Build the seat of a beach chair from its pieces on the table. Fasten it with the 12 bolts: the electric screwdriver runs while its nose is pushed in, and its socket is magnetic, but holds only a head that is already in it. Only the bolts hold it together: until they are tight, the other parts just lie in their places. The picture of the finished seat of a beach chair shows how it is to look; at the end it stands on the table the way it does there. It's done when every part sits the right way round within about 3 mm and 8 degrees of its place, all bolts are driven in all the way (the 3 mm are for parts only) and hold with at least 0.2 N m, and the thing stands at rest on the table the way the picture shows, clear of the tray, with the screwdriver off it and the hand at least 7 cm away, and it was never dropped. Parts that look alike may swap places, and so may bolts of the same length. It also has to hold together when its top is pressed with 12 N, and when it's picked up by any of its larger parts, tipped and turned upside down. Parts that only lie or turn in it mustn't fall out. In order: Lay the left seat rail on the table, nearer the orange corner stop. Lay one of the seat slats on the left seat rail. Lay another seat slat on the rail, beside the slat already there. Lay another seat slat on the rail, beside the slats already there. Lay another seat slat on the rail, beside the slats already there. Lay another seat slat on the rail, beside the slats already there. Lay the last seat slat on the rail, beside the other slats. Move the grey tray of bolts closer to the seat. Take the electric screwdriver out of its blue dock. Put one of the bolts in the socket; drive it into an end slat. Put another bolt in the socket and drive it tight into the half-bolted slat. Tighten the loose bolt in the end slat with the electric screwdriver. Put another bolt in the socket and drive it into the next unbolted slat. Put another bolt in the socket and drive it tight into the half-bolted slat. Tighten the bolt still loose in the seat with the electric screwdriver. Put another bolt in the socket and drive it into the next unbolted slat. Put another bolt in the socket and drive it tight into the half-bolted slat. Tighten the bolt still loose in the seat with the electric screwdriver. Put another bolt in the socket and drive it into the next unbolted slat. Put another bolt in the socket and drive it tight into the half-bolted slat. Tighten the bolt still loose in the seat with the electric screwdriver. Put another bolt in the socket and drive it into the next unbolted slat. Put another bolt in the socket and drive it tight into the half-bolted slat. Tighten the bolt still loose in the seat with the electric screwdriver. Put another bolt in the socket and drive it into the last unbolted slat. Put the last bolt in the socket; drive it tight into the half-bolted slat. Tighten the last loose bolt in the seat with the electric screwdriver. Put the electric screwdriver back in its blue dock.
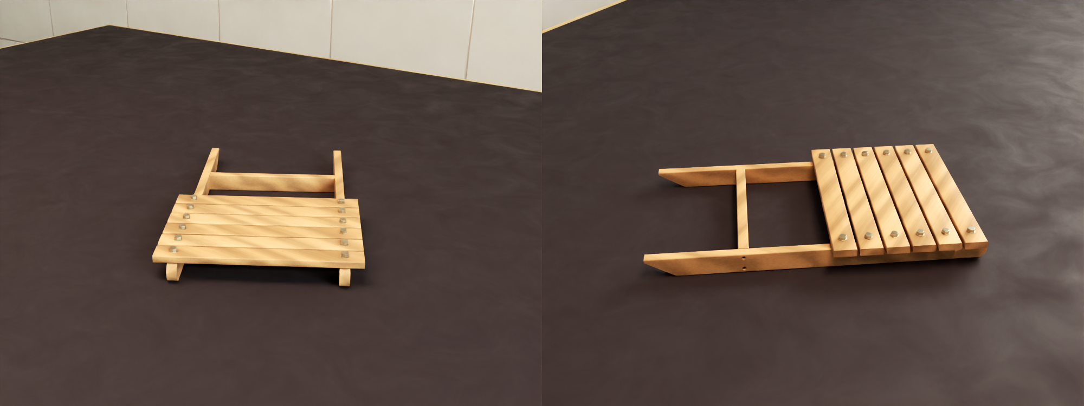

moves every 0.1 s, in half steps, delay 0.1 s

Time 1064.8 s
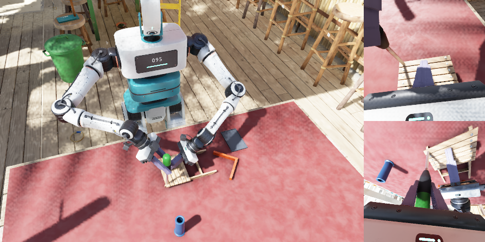C546 R491755427562576481530500595035e377701463 L483785446432570477468501595000e569723523

R471474530
R457480546
R455488564e445484528
R463492578
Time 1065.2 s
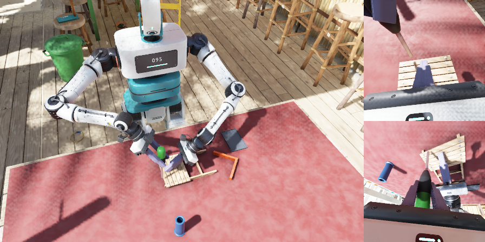C546 R483750435562576480530500595035e370699466 L483785446432570476468501595000e569723523

R476498582500500500500
R488502577
R500504566
R508506552
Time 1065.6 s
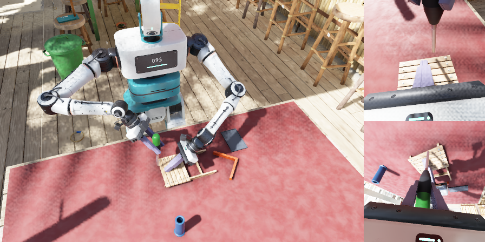C546 R478750452562576480531501595035e361698472 L483785446432570476468501595000e569723523

R511506537
R507506526
R503502514
R502500504
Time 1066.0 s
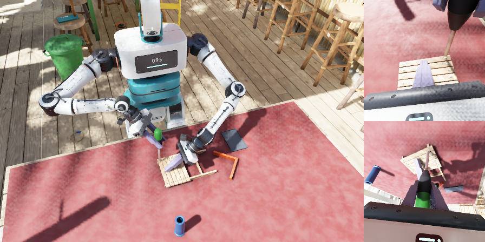C546 R480751460562576480530500595035e362700471 L483785446432570476468501595000e569723523

hold
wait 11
R499502498
R500508500
R500510500
